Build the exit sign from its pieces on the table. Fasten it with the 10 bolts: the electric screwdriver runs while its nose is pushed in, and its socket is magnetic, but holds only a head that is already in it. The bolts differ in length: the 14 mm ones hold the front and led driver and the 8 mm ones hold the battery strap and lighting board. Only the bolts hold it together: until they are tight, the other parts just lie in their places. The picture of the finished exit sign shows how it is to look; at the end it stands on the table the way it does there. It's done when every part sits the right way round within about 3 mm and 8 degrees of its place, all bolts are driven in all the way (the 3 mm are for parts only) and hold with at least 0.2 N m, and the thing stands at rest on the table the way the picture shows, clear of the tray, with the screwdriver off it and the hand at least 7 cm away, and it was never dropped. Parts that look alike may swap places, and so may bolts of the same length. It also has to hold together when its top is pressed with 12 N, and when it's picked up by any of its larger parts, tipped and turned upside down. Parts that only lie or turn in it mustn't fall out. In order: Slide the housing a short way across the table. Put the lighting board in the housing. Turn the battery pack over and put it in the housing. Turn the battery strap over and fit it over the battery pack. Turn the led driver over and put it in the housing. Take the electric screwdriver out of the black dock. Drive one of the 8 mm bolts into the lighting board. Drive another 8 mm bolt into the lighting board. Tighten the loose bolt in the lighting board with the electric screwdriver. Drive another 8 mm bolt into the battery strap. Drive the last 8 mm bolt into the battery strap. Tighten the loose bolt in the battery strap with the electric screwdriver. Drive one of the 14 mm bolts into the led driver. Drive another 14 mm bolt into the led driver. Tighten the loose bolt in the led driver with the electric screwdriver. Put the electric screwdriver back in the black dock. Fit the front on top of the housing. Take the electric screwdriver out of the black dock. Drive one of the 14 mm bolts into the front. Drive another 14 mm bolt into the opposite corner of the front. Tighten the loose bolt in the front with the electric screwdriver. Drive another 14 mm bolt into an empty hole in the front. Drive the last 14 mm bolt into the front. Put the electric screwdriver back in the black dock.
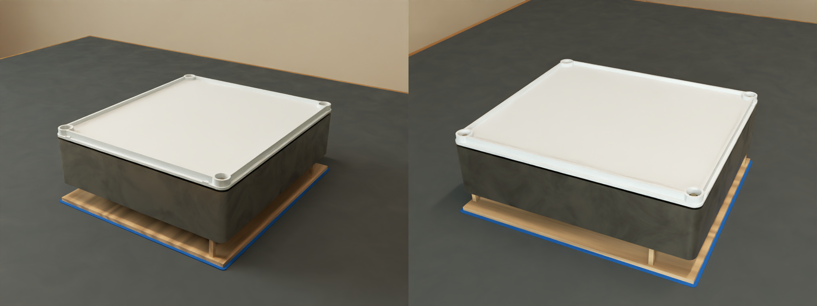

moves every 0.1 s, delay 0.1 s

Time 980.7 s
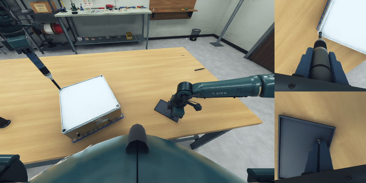C547 R551630318501600501485501401002e611540291 L388564348500600499564499423030e379522275 E500548

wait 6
L500501501
L500503501
L500504501
L500503500
hold
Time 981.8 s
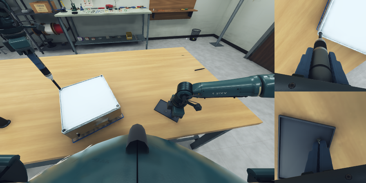C547 R551630318501600501485501401002e611540291 L388565348500600499564499423030e379522275 E500548

hold
hold
hold
hold
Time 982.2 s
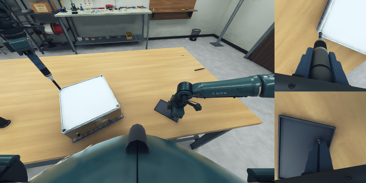C547 R550630318501600501485501401002e611540291 L388565348500600499564500423030e379522274 E500548

hold
hold
hold
hold
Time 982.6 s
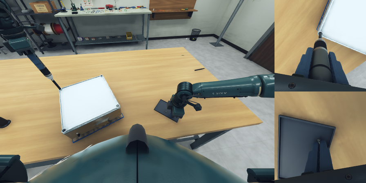C547 R550630318501600501485501401002e611540291 L388565348500600499564499423030e379522274 E500548

hold
L500499501
L500498500
hold
L501499500
L500502500
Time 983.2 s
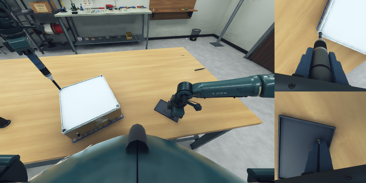C547 R551630318501600501485501401002e611540291 L388565347500600499564499423030e379522274 E500548

hold
L500501500
hold
hold
hold
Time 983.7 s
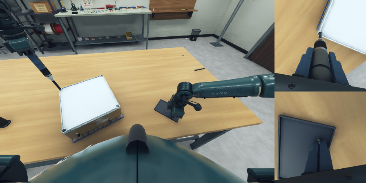C547 R550630318501600501485501401002e611540291 L388565347500600500564500423030e379522274 E500548

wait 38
L500502500
L500504500
L501506500
hold
hold
L500504501
